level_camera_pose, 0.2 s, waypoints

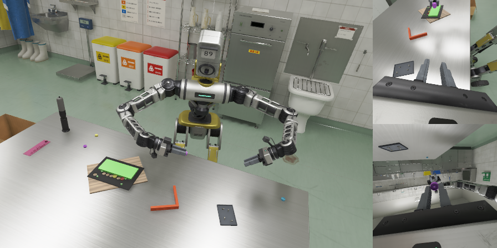R 56 800 1002, 97 24 -6, 3 14 99, 19. L 371 810 964, -82 56 4, 25 29 92, 28. Base. Camera 986, 5 53 84, 100 -9 0
R514700500597524494503514599019 L593702491418556504525529592028 B500500500

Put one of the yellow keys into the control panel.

R501704500591542494512487598009 L604709488433574503503499600032
